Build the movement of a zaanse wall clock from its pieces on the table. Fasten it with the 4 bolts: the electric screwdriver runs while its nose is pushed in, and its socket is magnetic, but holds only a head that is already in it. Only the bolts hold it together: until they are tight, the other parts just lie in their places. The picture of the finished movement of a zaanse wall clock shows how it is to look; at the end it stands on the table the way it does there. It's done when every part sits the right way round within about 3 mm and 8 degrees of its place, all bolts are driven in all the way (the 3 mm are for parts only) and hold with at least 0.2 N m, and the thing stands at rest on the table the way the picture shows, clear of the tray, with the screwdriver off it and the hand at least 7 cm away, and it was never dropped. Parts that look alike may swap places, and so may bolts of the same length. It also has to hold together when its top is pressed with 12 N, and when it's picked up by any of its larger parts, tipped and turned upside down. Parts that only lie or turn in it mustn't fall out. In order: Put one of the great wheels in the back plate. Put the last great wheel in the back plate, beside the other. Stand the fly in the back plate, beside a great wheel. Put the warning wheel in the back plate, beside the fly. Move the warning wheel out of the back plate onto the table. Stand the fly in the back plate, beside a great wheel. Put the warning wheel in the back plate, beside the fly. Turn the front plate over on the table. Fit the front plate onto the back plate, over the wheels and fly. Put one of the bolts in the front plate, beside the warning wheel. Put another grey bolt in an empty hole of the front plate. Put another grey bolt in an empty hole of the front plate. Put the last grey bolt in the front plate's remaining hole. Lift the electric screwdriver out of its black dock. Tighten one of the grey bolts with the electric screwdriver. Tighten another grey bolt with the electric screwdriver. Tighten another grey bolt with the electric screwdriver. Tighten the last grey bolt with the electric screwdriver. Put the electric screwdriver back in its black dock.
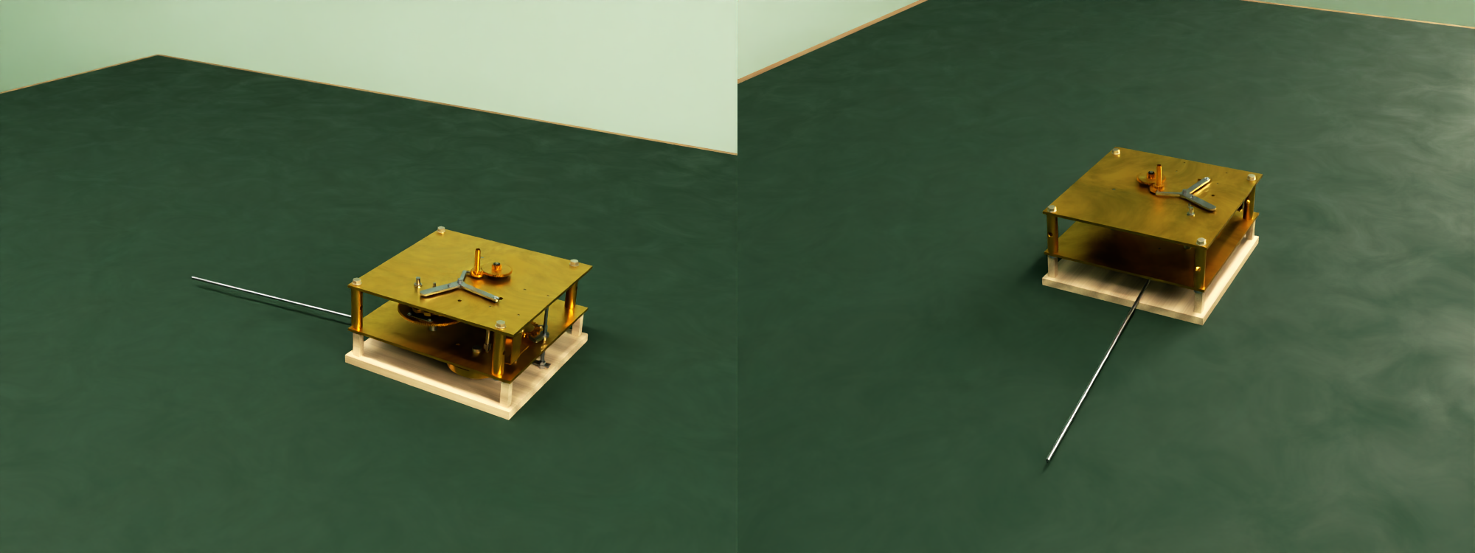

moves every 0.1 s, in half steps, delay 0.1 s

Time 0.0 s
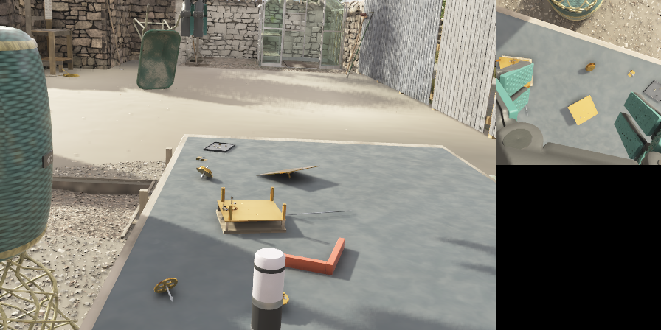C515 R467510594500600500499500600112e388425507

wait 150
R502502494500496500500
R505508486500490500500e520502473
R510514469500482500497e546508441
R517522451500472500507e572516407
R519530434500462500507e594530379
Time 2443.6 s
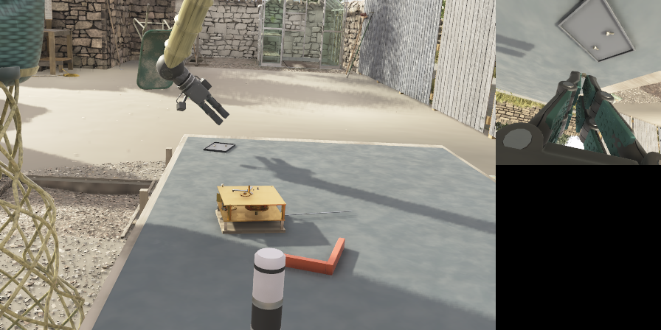C515 R479577698568569526466498594006e479443619

hold
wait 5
R502500496 B500500496
R510500488500502500500 B500500488
R525498477500504500500 B500500478
R536498466500506500500 B500500469
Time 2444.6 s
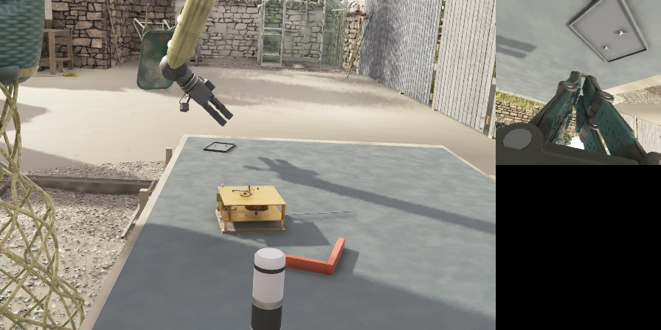C515 R485577692569569524469498595006e480442616

R538500459501508501500 B500500461
R536500457500508500500 B500500453
R530498457500506500500 B500500446
R528498461500506500500e522496471 B500500439
R525498461500508500500 B500500433
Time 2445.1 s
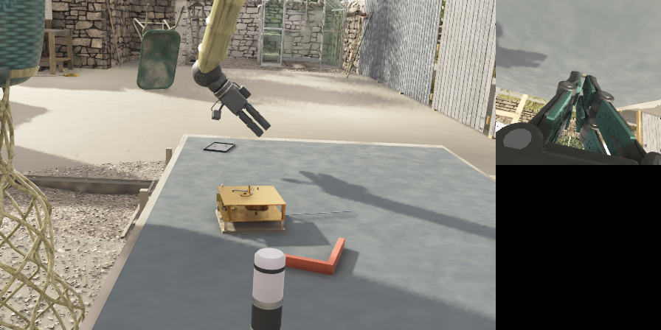C515 R516577653572569507492498600006e494440586

R519500462500506500500 B500500428
R513500468500504500500 B500500424
R509498475500504500500 B500500422
R505498480500504500500 B500500421
R501500486 B500500420
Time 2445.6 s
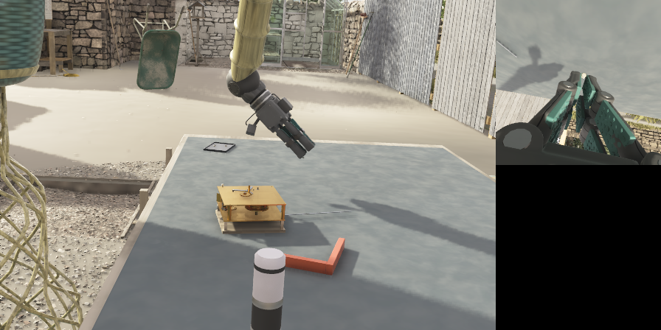C515 R540577590570569483526498597006e501439535

R501500492498502499500 B500500421
R500498500 B500500422
R499498508500500500500 B500500425
R498500514500498500500 B500500430
R500500522500496500500 B500500435
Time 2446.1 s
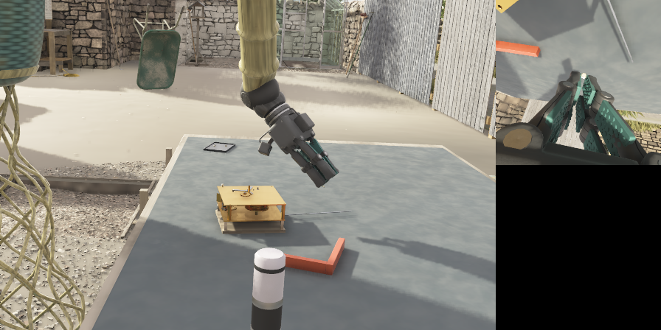C515 R544577528562569462554498584006e489439488

R503500530500496500500 B500500440
R505498534500496500500 B500500447
R507498538500494500500e503508518 B500500454
R509500543500494500500 B500500462
R511500547500494500500 B500500471
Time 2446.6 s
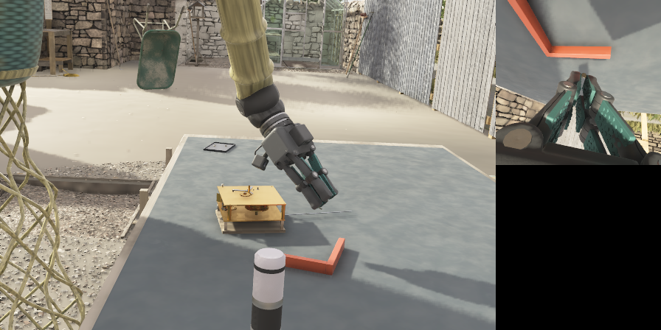C515 R538577495555569453567498574006e474440461

R514498554500492500500 B500500481
R514500558500492500500 B500500490
R514500556498492498500
R512500546500492498500
R507500531e505508513
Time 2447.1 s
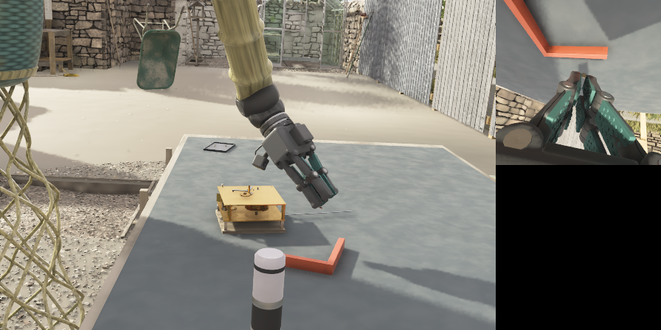C515 R539577500556569454565498576006e471441462

R504500518500498500500
hold
R498500502
hold
R500498500
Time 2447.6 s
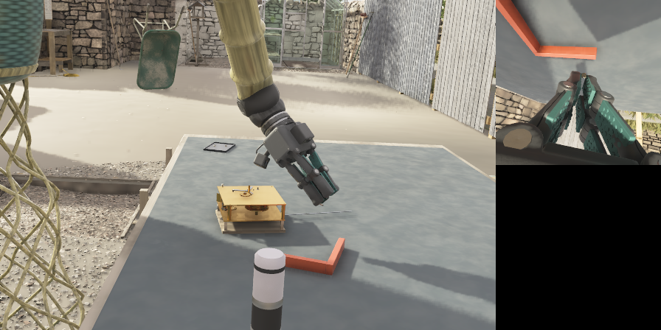C515 R540577503557569455564498577006e471442465

hold
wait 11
R496498501502500502500
R490496500509502502500
R480492500518506506500
R467488501529508512500
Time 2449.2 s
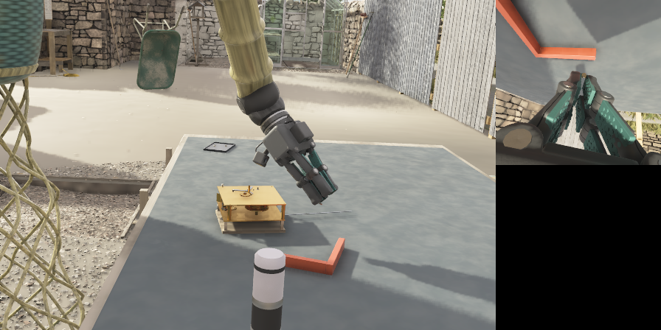C515 R539577504556571456564496576006e471442463

R457488499540512516500
R447486499549516518500
R440486499552518523500
R440490499553520527500e450506382
R441496501551522528500
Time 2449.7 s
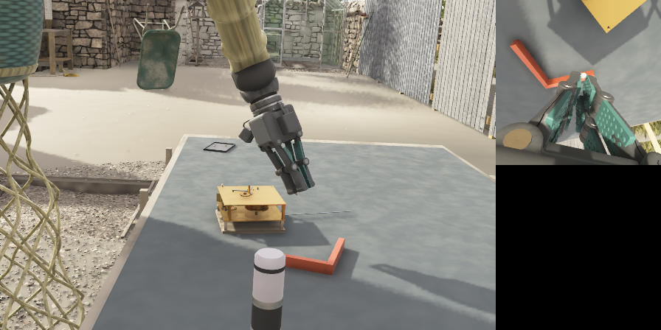C515 R526573504540590481575480563006e463437439

R439500501552522530500
R439502503550520532500e444538404
R439500503548520534500
R439502501545522535500e440562415
R443504500543520536500
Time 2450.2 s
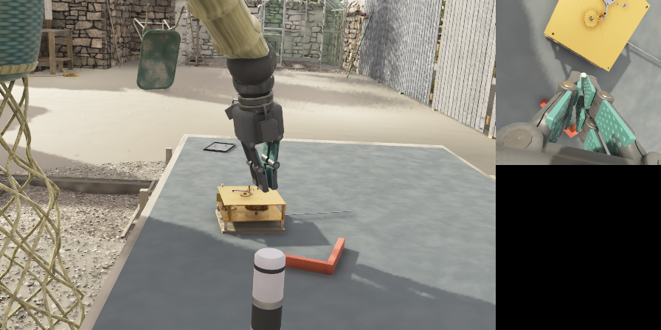C515 R508573504510597523593483533006e445448408

R451508500538518533500
R461518500528514527500e458570456
R473524500518508519500
R484532501510504510500
R494532501
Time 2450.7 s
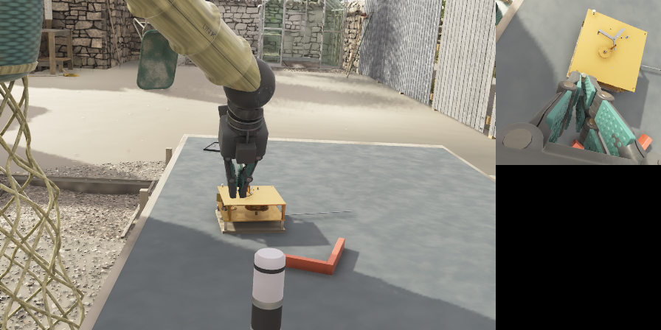C515 R497576504492588547598498519006e436462399

R498534500500500502500e501528504
R498528500
R500520500
R502510500
hold
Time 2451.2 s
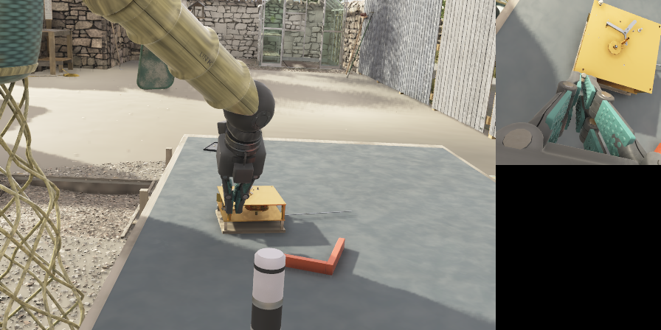C515 R497584504491587549598500518006e436468399

hold
R498500500
hold
hold
hold
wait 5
